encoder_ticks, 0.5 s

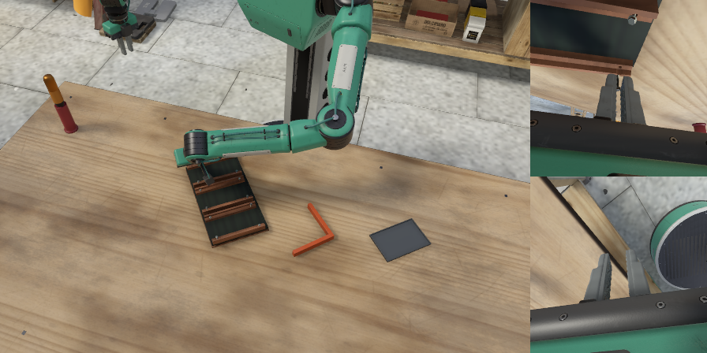R joints 45 84 -52 122 -98 86 130, 431 -441 159, 0 0 -100, -100 5 0, 18. L joints 66 29 -81 79 101 -72 -78, 607 55 61, -23 -48 -85, 86 -50 5, 6. Torso joints 631. Base. Camera 1186 827 1122, -49 -40 -77, -64 77 0
2556,3001,1455,3439,932,3030,3529,18,2801,2374,1128,2948,3193,1233,1162,6,631,0,0,2048

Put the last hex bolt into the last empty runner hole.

2556,3001,1455,3438,933,3030,3528,18,2798,2375,1129,2948,3192,1238,1158,6,631,0,0,2048
